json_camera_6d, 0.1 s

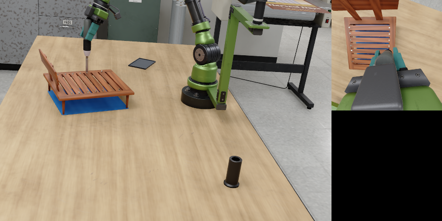R -327 -308 1893, -44 89 10, -59 -38 71, 36. Camera 748, 10 -91 -40
{"arm": {"position": [-0.327, -0.308, 1.893], "rotation": [-0.675, -0.252, -0.694, -0.592, -0.376, 0.713], "gripper": 0.036}}

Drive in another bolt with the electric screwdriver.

{"arm": {"position": [-0.328, -0.302, 1.896], "rotation": [-0.674, -0.254, -0.694, -0.593, -0.375, 0.713], "gripper": 0.027}}
